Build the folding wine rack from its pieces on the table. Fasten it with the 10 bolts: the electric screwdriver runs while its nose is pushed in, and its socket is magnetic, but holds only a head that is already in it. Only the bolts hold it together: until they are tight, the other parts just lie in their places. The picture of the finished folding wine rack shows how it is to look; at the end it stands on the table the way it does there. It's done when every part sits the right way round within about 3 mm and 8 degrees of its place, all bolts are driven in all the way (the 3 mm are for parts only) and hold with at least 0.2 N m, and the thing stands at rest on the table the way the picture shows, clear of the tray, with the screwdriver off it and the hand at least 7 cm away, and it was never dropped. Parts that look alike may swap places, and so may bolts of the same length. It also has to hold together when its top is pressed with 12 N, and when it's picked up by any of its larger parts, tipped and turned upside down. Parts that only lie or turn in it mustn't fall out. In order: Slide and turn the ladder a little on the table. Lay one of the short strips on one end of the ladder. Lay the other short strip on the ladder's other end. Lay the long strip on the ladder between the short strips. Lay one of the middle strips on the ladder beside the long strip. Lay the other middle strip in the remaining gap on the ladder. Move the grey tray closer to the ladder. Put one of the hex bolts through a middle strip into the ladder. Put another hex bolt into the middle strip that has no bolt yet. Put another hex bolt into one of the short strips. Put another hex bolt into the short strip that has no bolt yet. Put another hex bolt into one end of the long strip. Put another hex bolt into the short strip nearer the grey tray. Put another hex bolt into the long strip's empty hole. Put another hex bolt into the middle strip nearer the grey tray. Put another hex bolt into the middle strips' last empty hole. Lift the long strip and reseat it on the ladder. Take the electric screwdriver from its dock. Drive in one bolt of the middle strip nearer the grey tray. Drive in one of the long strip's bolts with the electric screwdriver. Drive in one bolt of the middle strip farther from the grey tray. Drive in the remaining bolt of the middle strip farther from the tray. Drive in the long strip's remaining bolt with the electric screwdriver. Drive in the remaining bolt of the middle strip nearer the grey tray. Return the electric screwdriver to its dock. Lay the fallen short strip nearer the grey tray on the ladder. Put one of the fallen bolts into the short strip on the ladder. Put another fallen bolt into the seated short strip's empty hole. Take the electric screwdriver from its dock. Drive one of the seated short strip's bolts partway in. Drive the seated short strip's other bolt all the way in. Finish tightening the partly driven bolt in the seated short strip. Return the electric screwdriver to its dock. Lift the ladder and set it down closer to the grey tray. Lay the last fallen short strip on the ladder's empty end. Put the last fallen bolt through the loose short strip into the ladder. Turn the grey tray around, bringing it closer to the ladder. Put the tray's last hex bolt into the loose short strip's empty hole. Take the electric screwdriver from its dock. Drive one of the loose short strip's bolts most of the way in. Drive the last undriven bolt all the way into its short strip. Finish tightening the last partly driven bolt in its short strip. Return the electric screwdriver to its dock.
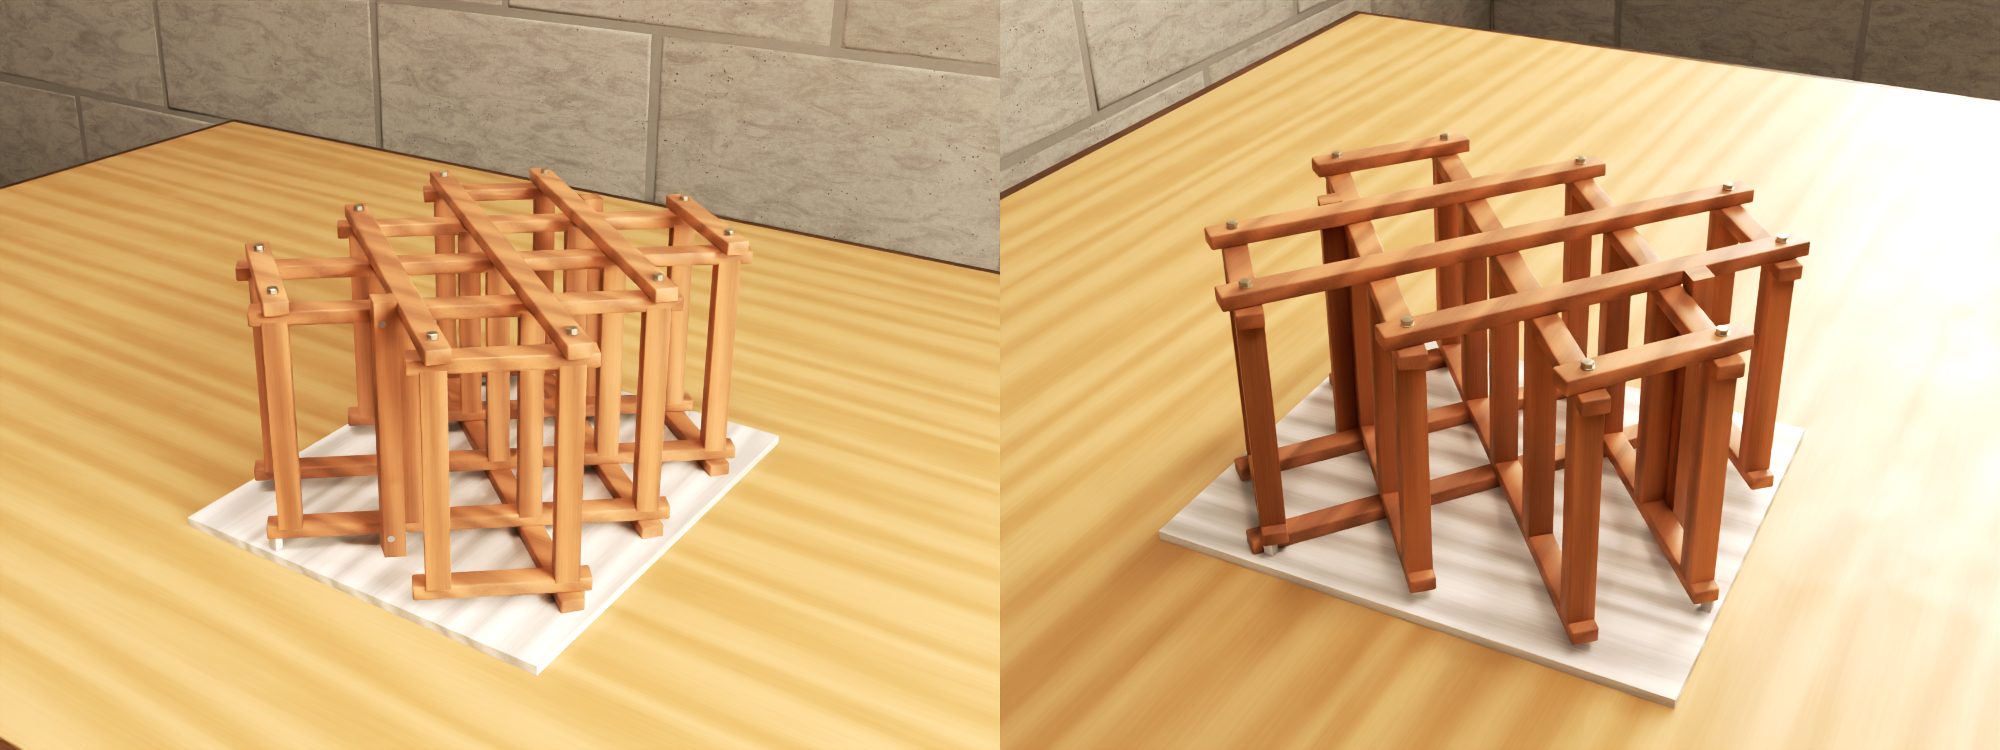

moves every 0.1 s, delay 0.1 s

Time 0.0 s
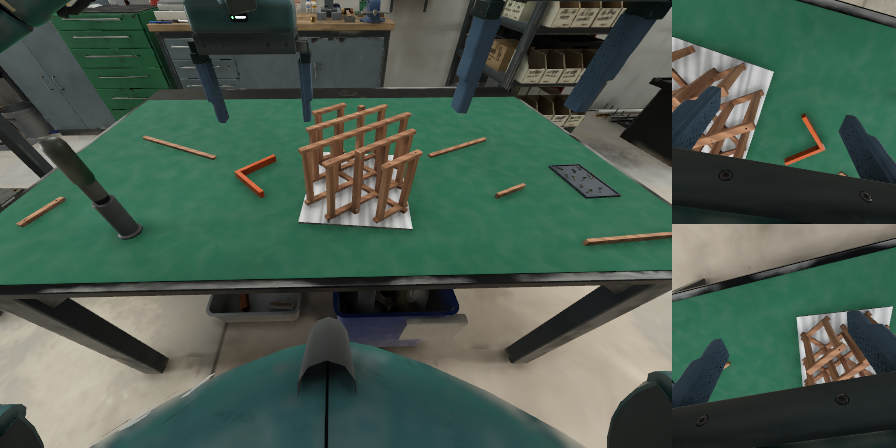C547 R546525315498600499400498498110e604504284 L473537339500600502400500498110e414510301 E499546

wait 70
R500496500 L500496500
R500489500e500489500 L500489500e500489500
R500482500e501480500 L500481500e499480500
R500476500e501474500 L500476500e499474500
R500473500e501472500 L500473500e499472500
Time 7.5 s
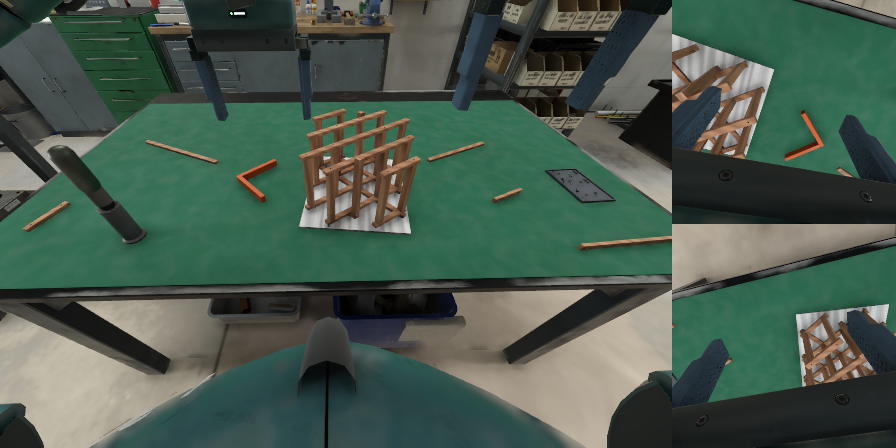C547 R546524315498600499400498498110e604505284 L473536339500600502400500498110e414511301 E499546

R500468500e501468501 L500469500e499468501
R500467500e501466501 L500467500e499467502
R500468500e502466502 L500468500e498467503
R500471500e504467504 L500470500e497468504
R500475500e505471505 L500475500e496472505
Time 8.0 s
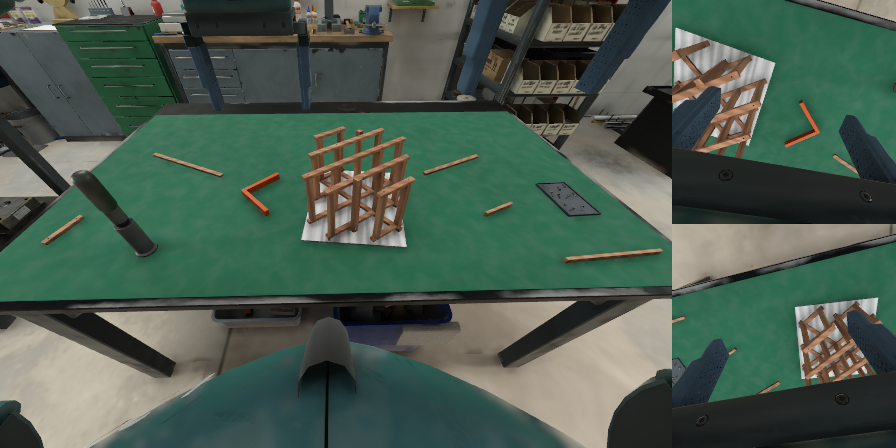C547 R546520315498600499400498498110e603502283 L473532339500600502400500498110e414508300 E499546

R500481500e505477506 L501481500e496478506
R500489500e505484506 L501489500e496486506
hold
hold
hold
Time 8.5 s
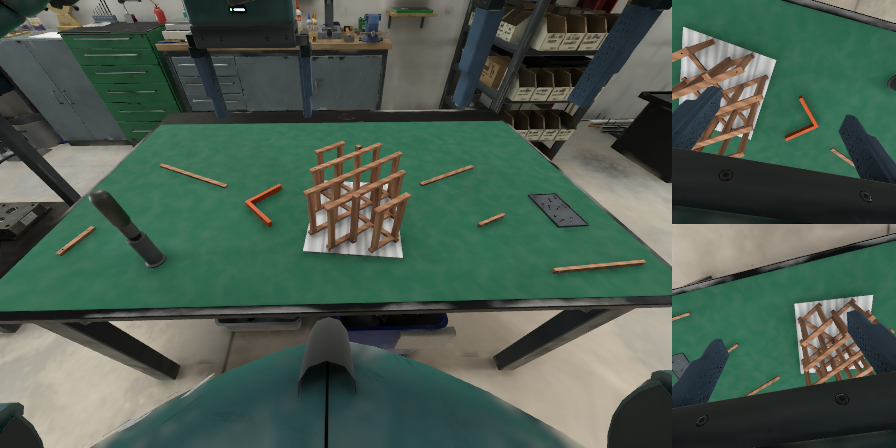C547 R546523315498600499400498498110e604502284 L473535339500600502400500498110e414508301 E499546

R500498500
L500499500
hold
hold
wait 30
B505503500
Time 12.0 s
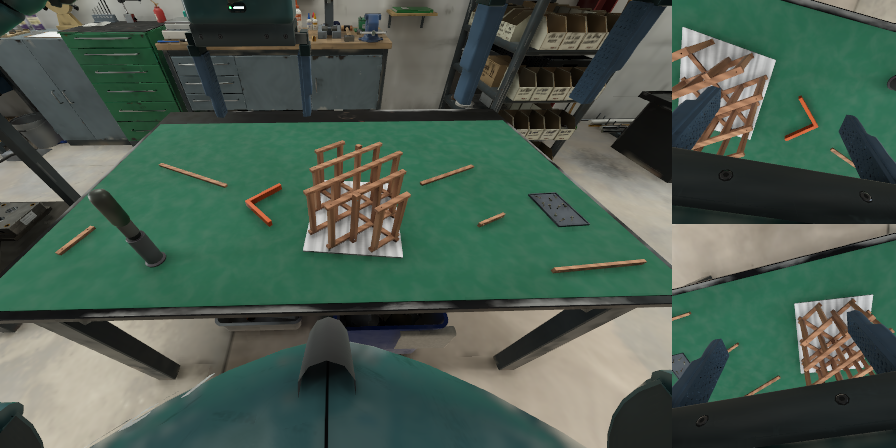C547 R546523315498600499400498498110e604502284 L473535339499600502400500498110e414508301 E499546

B514511500
B525519500
B532524500
B531523500
B524517500
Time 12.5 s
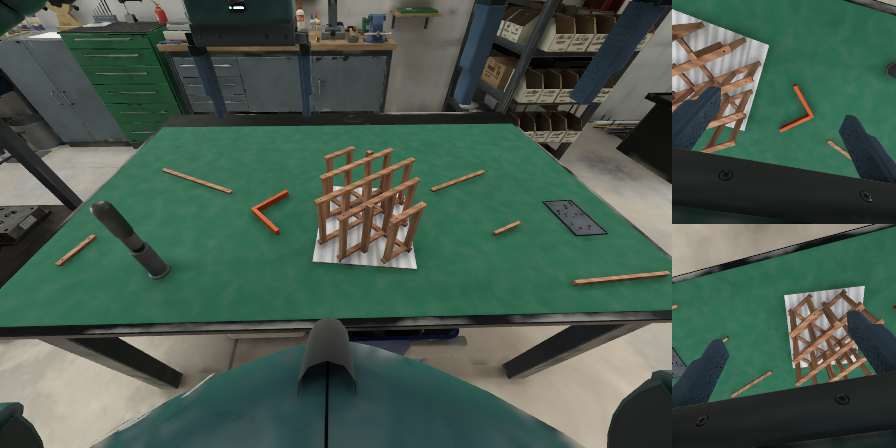C547 R546523315498600499400498498110e606502282 L473535339499600502400500498110e416508299 E499546

B511508500
hold
hold
hold
hold
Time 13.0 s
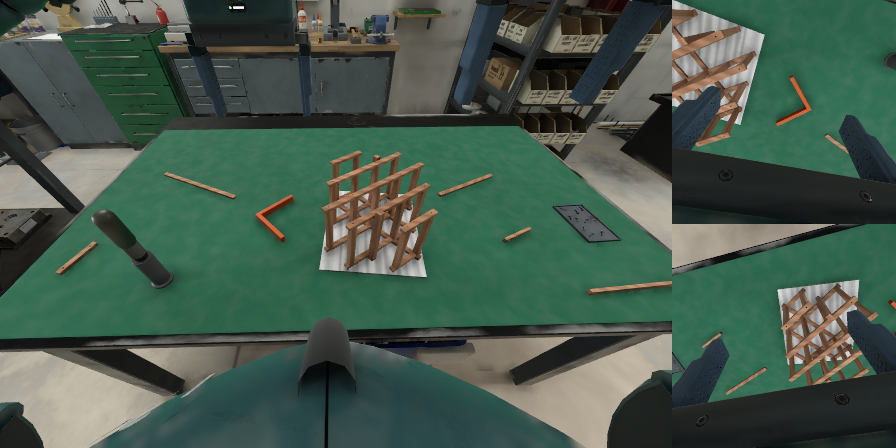C547 R546523315498600499400498498110e604502284 L473535339499600502400500498110e414509301 E499546

hold
hold
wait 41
R500501501500500500460 L499500500
R499504504500502500460 L496502499
R497509508500504500460e498497499 L492506497e489497494
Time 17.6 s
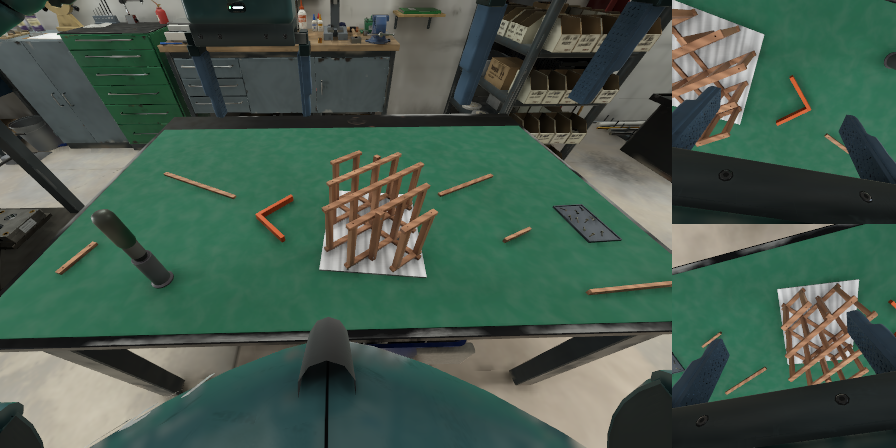C547 R546523315498600499400498498105e604502284 L473535339499600502400500498110e414508301 E499546

R493517517500509500460e496493499 L483512493e479494488
R490525525500513500460e493493502 L473516489e470495483
R488532531500515500460 L466521487
R487535535500517500467 L462524486
R487536536500518500500e485507517 L461525485
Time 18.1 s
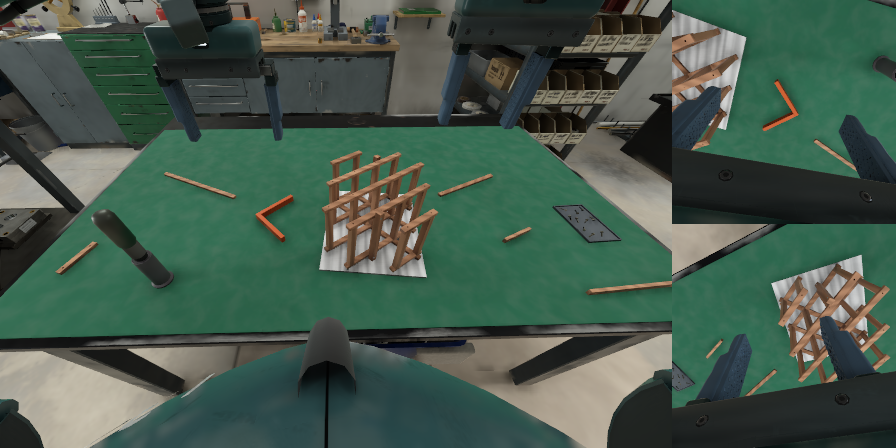C547 R542535327498600499402498519060e601501286 L460543335500600502400500498110e402508294 E499546

R487536535501518500500 L461524485
R487535534501517500500 L461524485e467515474
R487536535501517500500 L461524485
R487537536501518500500 L460524485
R487536536500518500500 L462523485
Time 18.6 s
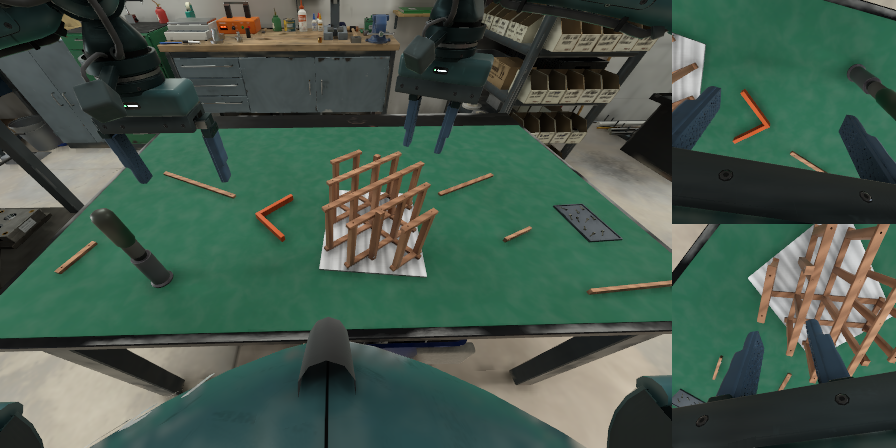C547 R535554346499600500413499549040e591506296 L439556327500600502400500498110e383517282 E499546

R487535536500517501500 L466521487
R488536536501518501500 L471518489
R489536535501522500500 L480513493
R489535533501523500500 L489507496
R490532527501514500500
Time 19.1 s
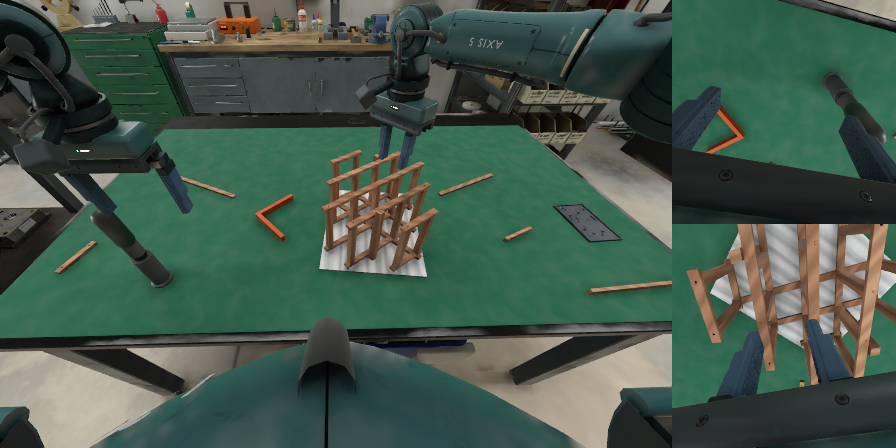C547 R529573364499600500436499577040e578516306 L424565321500600502400500498110e372525269 E499546

R492528519
R495520511 L500500500
R498511505
R500504501
hold
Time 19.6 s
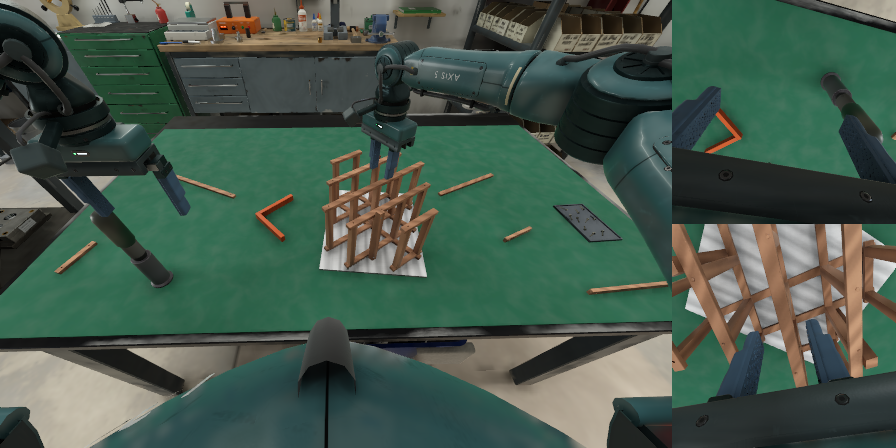C547 R526583371499600501442499582040e568523310 L424566321499600502400499498110e371525268 E499546

hold
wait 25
R500501500
R500504501
R500510501
R500516500500501500500
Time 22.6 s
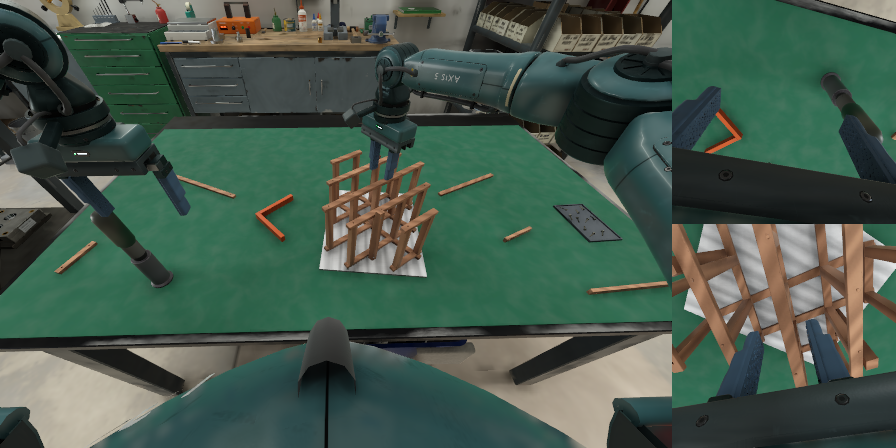C547 R526584371499600501442498582040e568524310 L424566321499600502400499498110e371525268 E499546

R500521500
R500524501
R500524501
R500521500
R500516500
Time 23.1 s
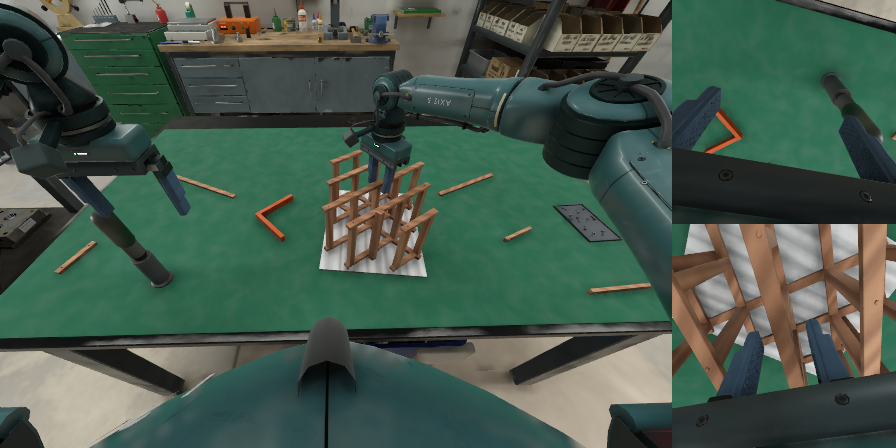C547 R526595371499600501443498582040e568529311 L424566321499600502400499498110e371525268 E499546

R500510500
R499505500
hold
R500500500
hold
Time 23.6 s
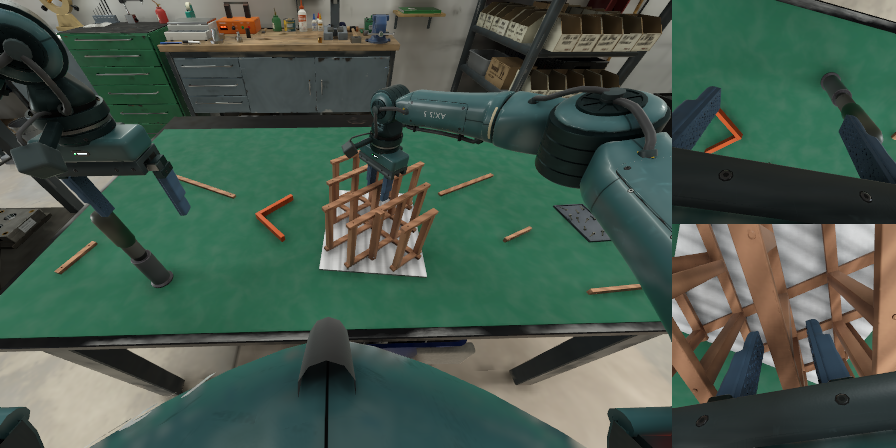C547 R526600371499600501443498582040e568532311 L424566321499600502400499498110e371525268 E499546

hold
hold
R500500500500500500460
hold
hold
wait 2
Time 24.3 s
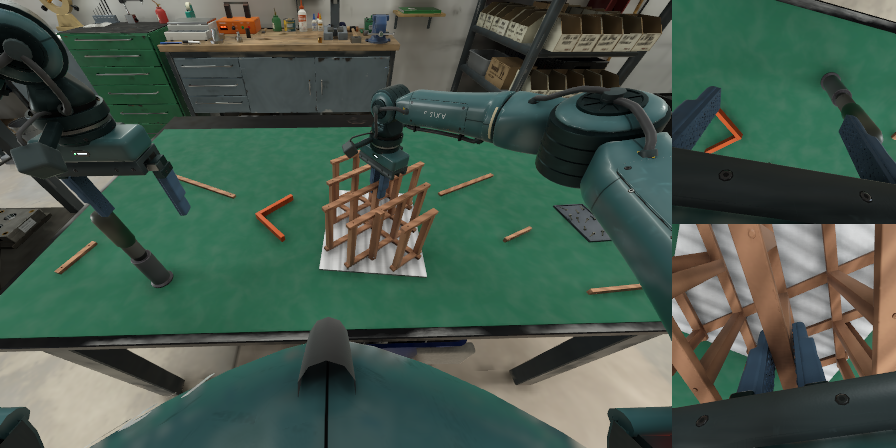C547 R526600371499600501443498582014e568532311 L424566321499600502400499498110e371525268 E499546

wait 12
R500499500
R500497500
R500494499
R500490497
R500488491500507500500
R500487485500515501500
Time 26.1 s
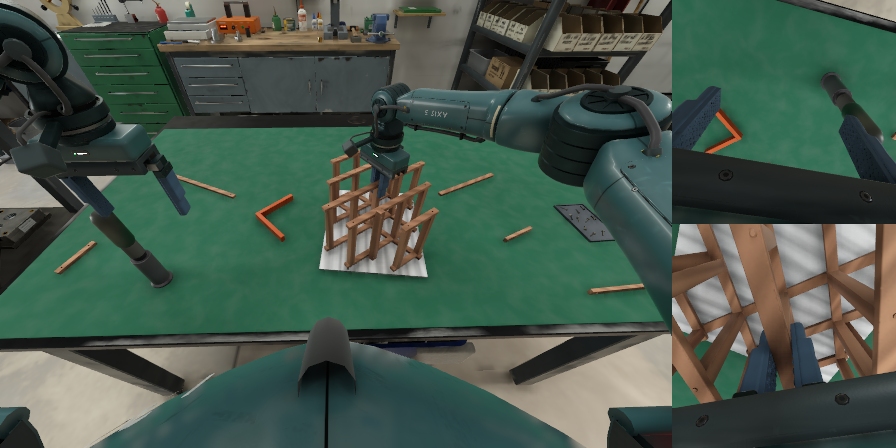C547 R526599371499600501443499582014e569531311 L424566321499600502400499498110e371525268 E499546

R501491477500522501500
R501495472500526500500
R501500472499525500500
R500502477499522500500e513492495
R500504485499513500500
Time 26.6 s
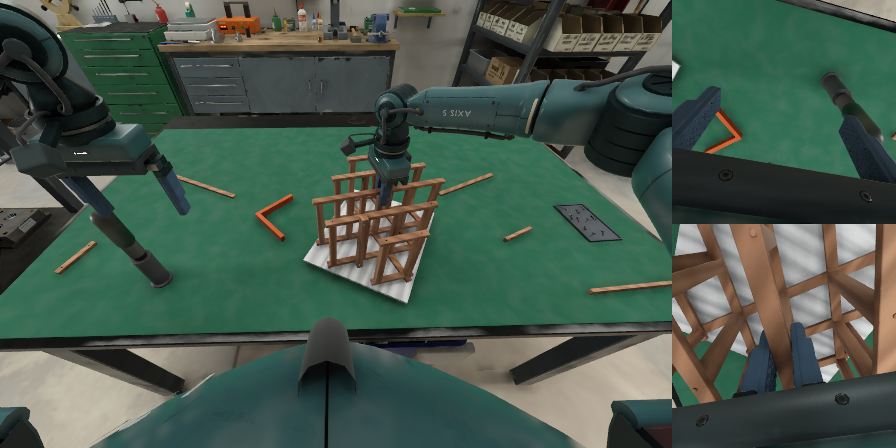C547 R526597358499600502480498598014e578526308 L424565321499600502400499498110e371525268 E499546

R500504493
R500504497500500500500
R500502499
R500501500
hold
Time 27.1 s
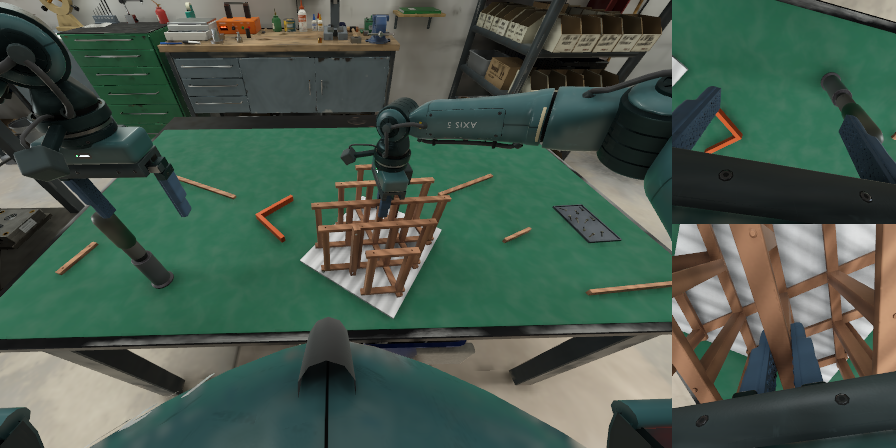C547 R526600354499600501491499600014e580526307 L424566321499600502400499498110e371526268 E499546

hold
R501500500
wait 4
R501502500499500500522
hold
hold
hold
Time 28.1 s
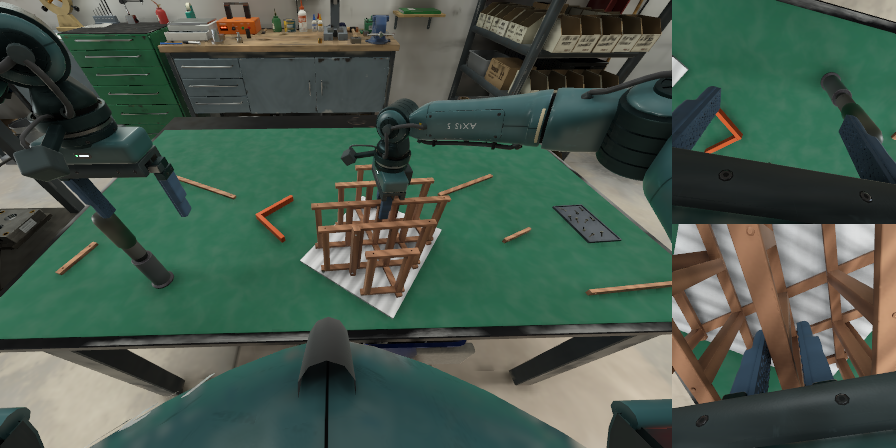C547 R527601354499600502492498600025e580527308 L424566321499600502400499498110e371526268 E499546

hold
hold
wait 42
E497499
E479495
E449488
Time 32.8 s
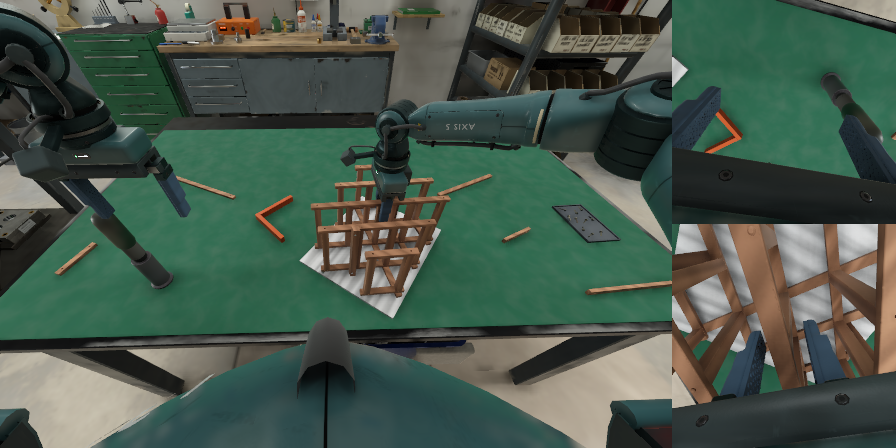C547 R526601354499600501491499600036e580527308 L424566321499600502400499498110e371526268 E498546

E417480
E395475
E392474
E409478
E442486
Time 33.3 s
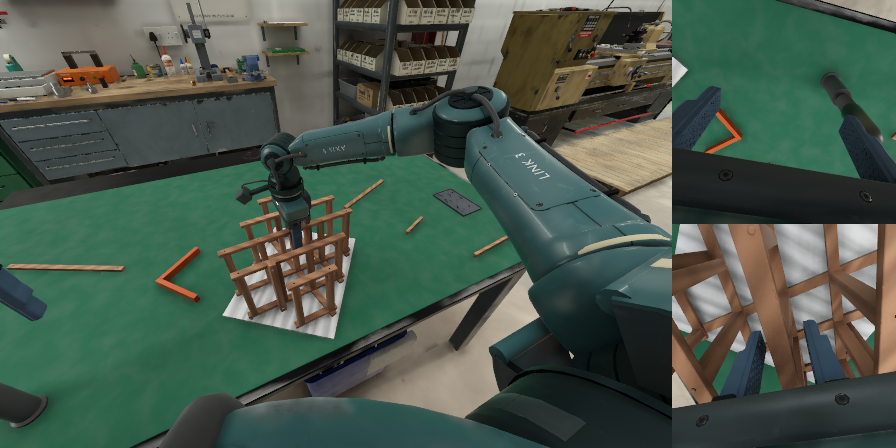C540 R468604353499600501448499586036e537529335 L391569278499600502411499454110e367528207 E472540

hold
hold
hold
hold
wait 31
R500498500
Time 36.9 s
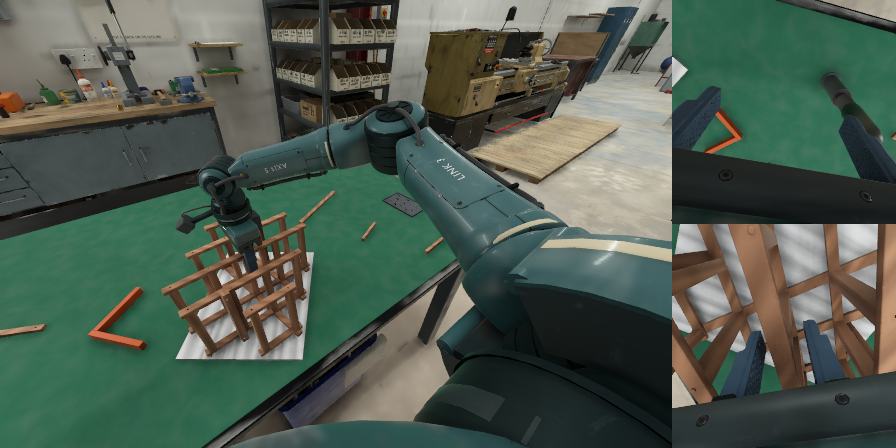C538 R450604347499600500436499577036e521530339 L384569261498600501419499441110e372529187 E464538

R500494500
R500486500
R500479500
R503475502
R508477505500500501514
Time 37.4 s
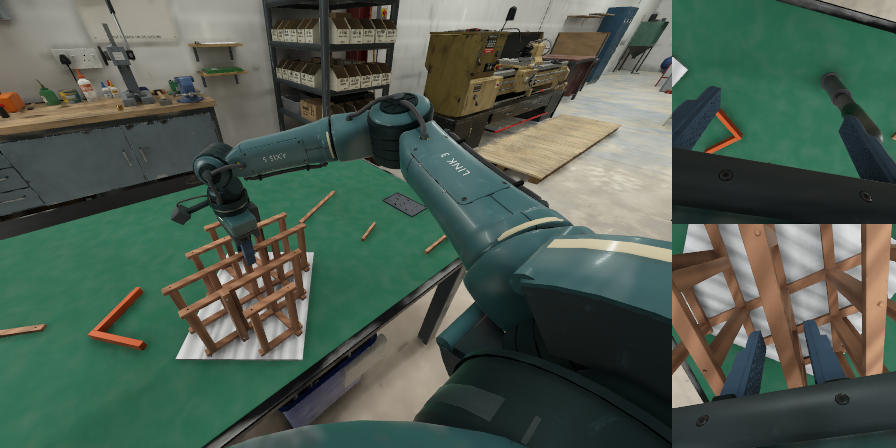C538 R450598347499600500436499577036e521528339 L384569261498600501419499441110e372529187 E464538

R517484512502498503500
R526491519503496504500
R534498524503496505500
R540502528504496506500e548501503
R542504528504495506500
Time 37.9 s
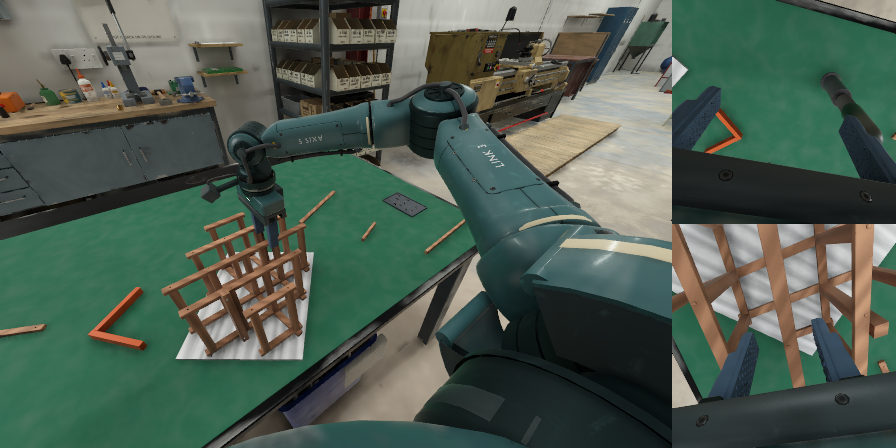C538 R463592356492600505433491574050e536525341 L384569261498600501419499441110e372529187 E464538

R542504528504495506500
R542504528504495506500
R542505527504496506500
R543504528505496506500e544508489
R542504529505495506500
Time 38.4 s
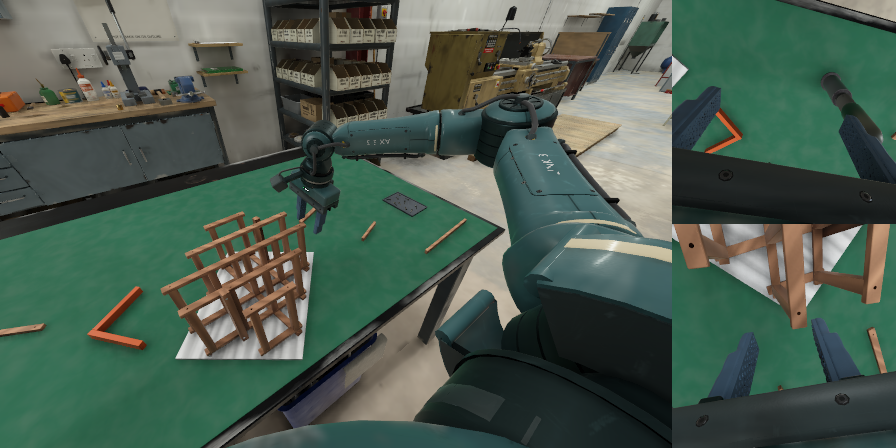C538 R485594370479597511429477566050e562528339 L384569261498600501419499441110e372529187 E464538

R541506528505495506500
R540511527505496505500
R539517526505496505500
R537521526505496506500
R536524525505496506500
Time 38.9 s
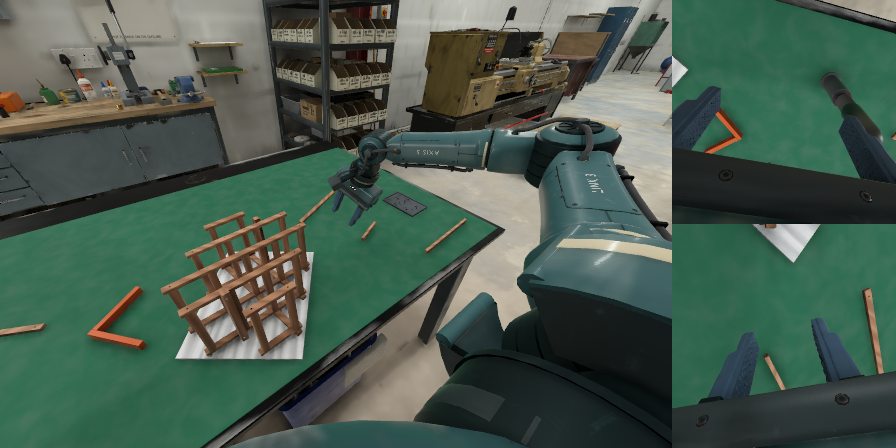C538 R507600385468593518426464557050e580534332 L384569261498600501419499441110e372529187 E464538

R536525525506496505500
R536525525506496505500
R535525524506496506500
R532525523506495506500e504506497
R527525522506496505500
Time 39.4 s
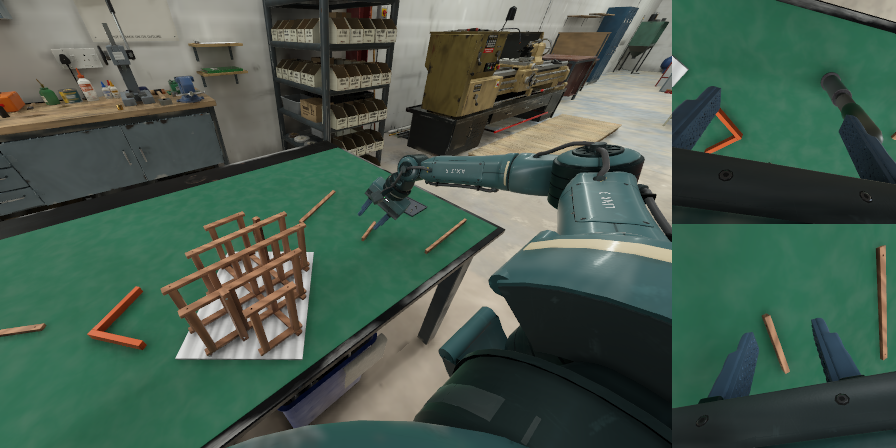C538 R526613398457587524427450547050e588541326 L384569261498600501419499441110e372529187 E464538

R517524518505497503500
R507522512
R500515507
R498508503
R498503501
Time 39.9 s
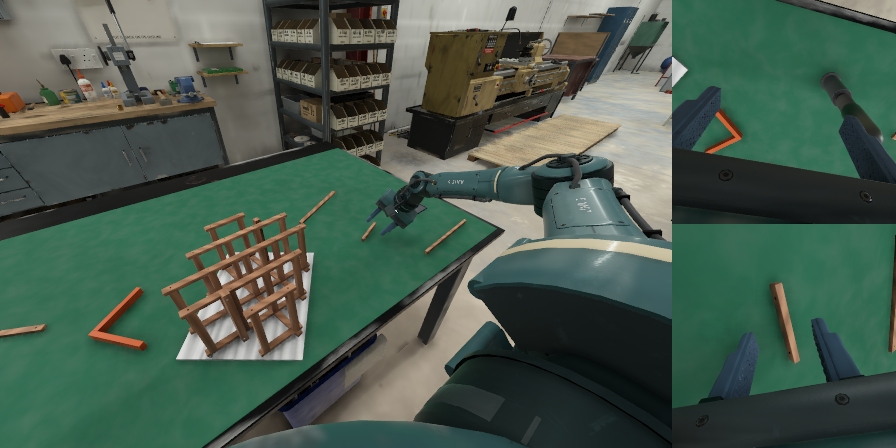C538 R532625405453584527428445542050e585545328 L384570261498600501419499441110e372529187 E464538

hold
hold
hold
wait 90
R500500500499500500480
R499501500498500497500
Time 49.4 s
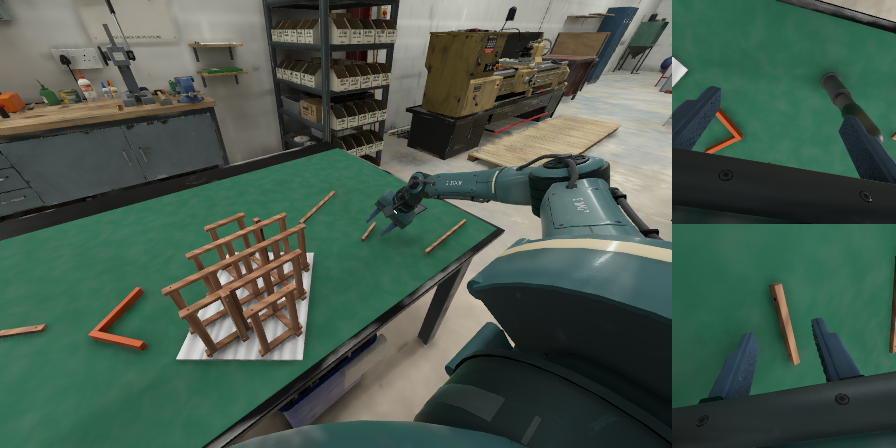C538 R531625405453584527427445542050e584546329 L384570261498600501419499441110e372529187 E464538

R497503500496500494500
R493506500493500487500
R491508499489500481500
R489508499487500476500
R489509499486500475500 L500500500
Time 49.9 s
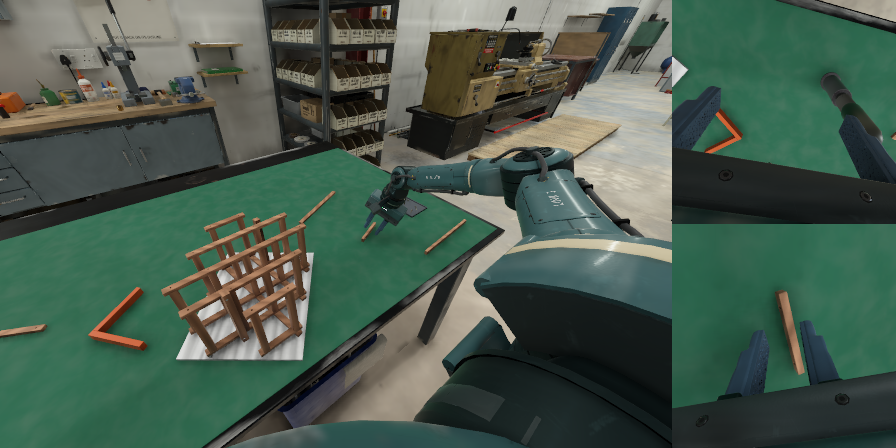C538 R528627405472595515418468548030e576545334 L384570261498600501419499441110e372529187 E464538

R491510499489500479500
R494512499492500486500
R497513499496500493500
R498513499
R500510500
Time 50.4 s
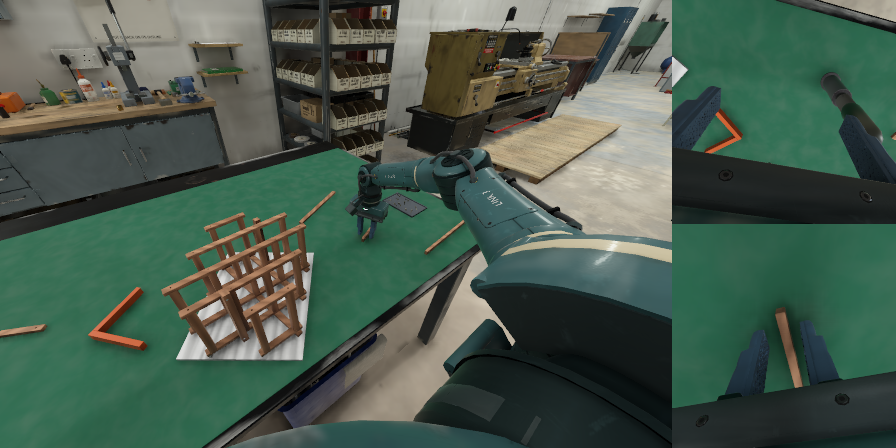C538 R525632404498600500413498550030e552548341 L384570261498600501419499441110e372529187 E464538

R499506501
hold
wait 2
R501500500
hold
hold
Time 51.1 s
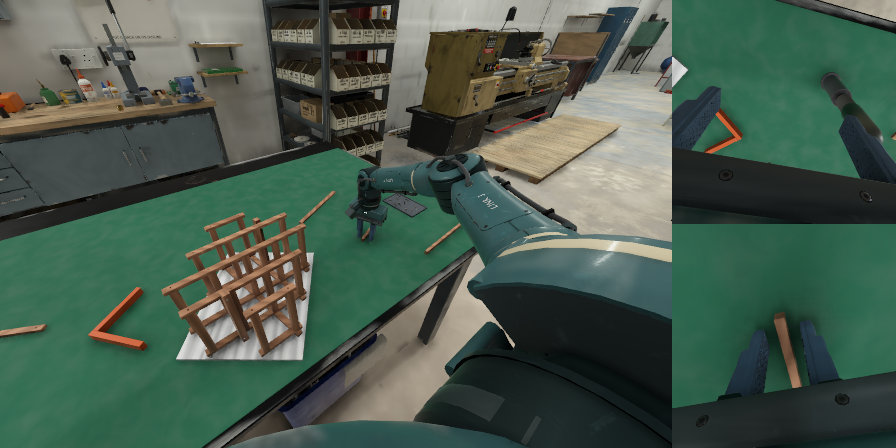C538 R525635404498600500413498550030e551550341 L384570261498600501419499441110e372529187 E464538

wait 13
R500500500500500499470
hold
hold
hold
hold
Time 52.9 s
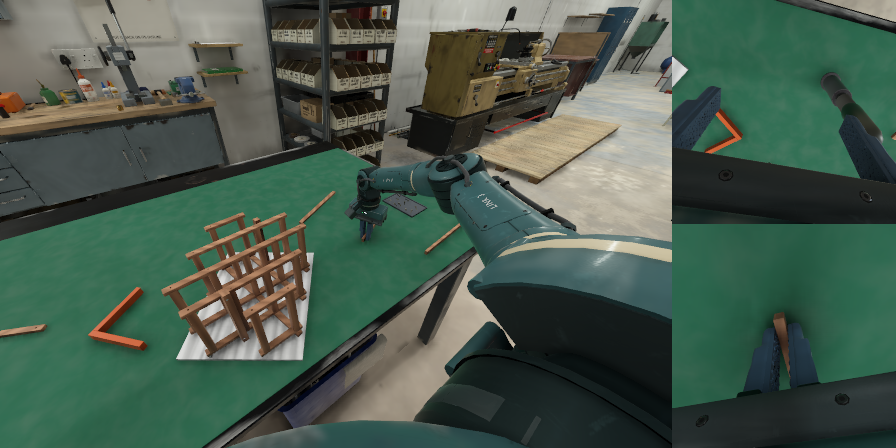C538 R525635404499600500413499550008e551550341 L384570261498600501419499441110e372529187 E464538

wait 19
L500500500500500500460
R500498500 L500500500500500500460
R500496500 L500500500500500500460
R499490500e503490501 L500500500500500500460
R498482498 L500500500500500500460e500500500
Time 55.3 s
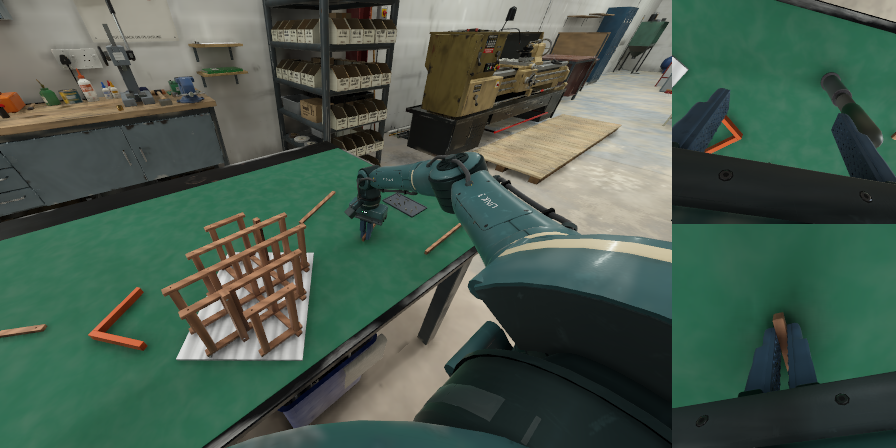C538 R525634404499600500413499550008e551550341 L384570261498600501419499441090e372529187 E464538

R495472494499498502500e512481499
R490465489497494504500 Le500496499
R487465484496490506500e519482497
R483460480495487507500 Le501504500
R481456478495487508500e516479495
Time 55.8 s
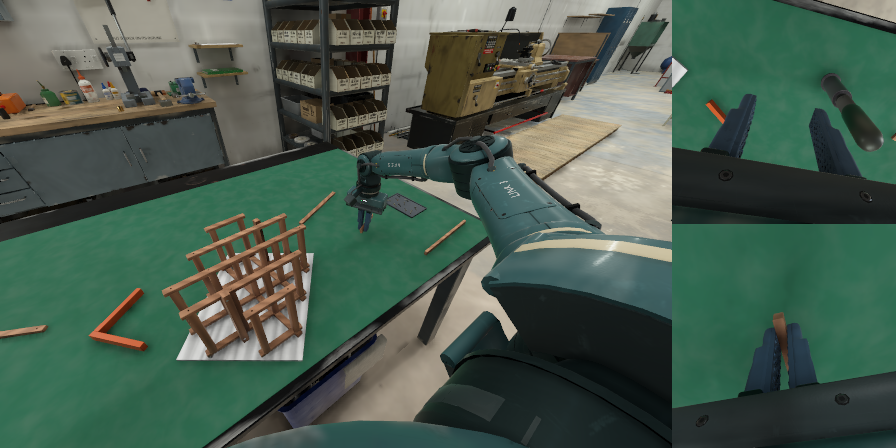C538 R521621400494600497410496543008e558541340 L384571261498600501419499441050e372529187 E464538

R481459477495487509500
R478458476496487509500 L502498503
R477464474496487509500 L505500506501500498500
R474470471497487509500 L511498514503500496500
R472477467497487510500 L519496523505500493500
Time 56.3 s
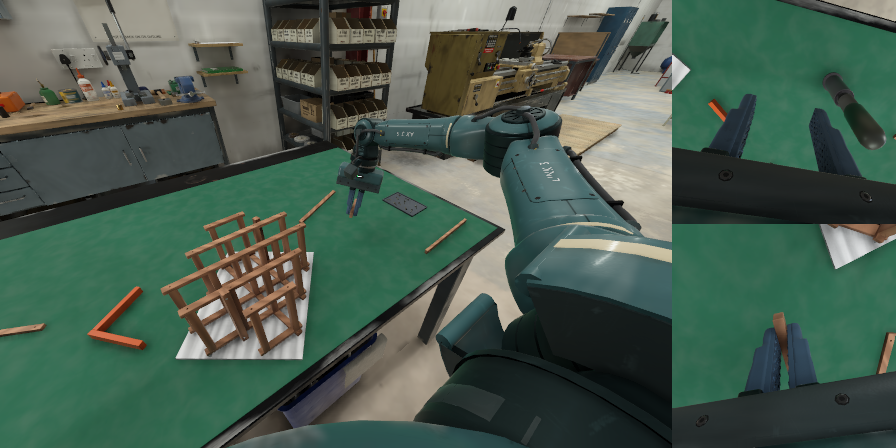C538 R510598388480597487404483521008e566532338 L385569262499600502419501442050e372528188 E464538

R470482463497487510500 L527494531507500491500
R468485462497488510500e504496498 L531492536508500489500
R466486461498488510500 L533492540509500488500
R466486462498488510500 L533492541509500488500
R466487462499488511500 L534492540509500488500
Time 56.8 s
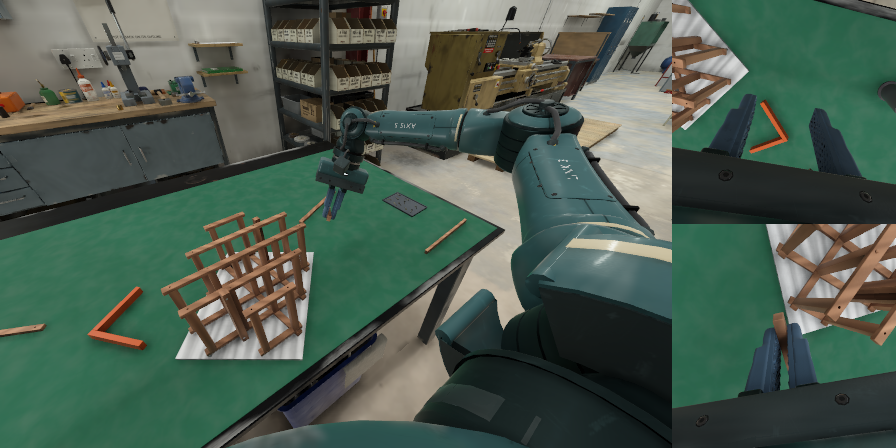C538 R493589370467592477406466499008e569530336 L399566278516598514421521443050e371527199 E464538

R467486462499488511500 L534491540509500488500e502500525
R468486462499488512500 L533491539510500488500
R467485462500489512500e494497502 L533491539510500488500
R467485462500489512500 L533491539509500487500
R467485463500489512500 L533490539509500488500
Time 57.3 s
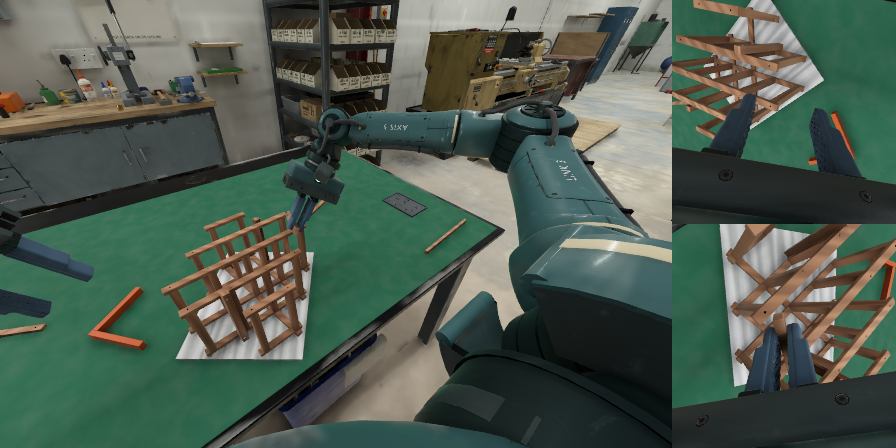C538 R477582352456584469415450482008e567530337 L415562297535590527427544448050e373528214 E464538

R468485462501489512500 L533492539510499487500
R468485461501490512500e487498503 L533492538511500486500e506511523
R470486464501491512500 L528496532508500489500
R473487468501492511500 L522501524
R480490476501494508500 L515505516
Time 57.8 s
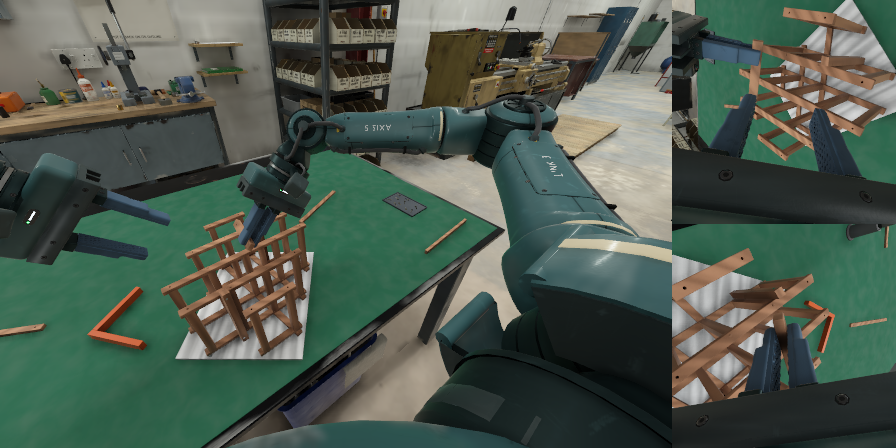C538 R457573330445574460435433465008e561529339 L434557318556572541441569458050e376532228 E464538

R487494485501496505500 L508506509501500500500
R493497492500498503500 L504504503
hold
R500500500500500501500 L500500500
hold
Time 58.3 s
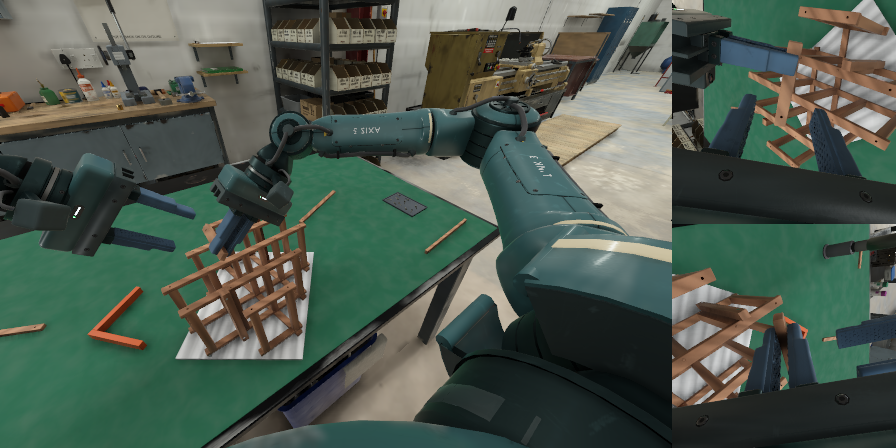C538 R450570322442569457444428460008e557530340 L439559323556571542442570459050e378534232 E464538

hold
hold
hold
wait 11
L500500500500500500486
L501501501
